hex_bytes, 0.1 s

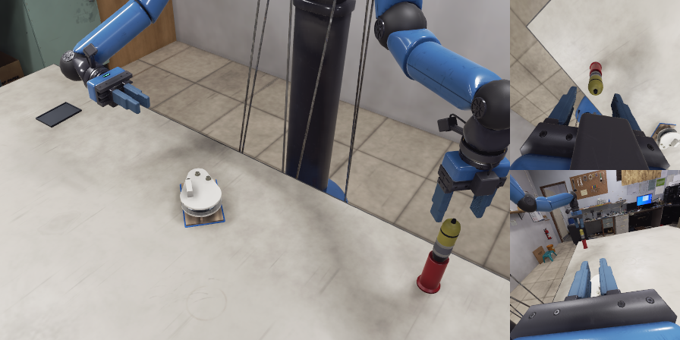R -259 571 907, 79 11 -60, -60 0 -80, 19. L 368 600 599, 0 100 0, -99 0 -14, 66. Base. Camera 818, 0 65 76, 100 0 0

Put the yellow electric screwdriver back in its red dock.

800800800800800800CB47FF8087E18008008004B3800800800
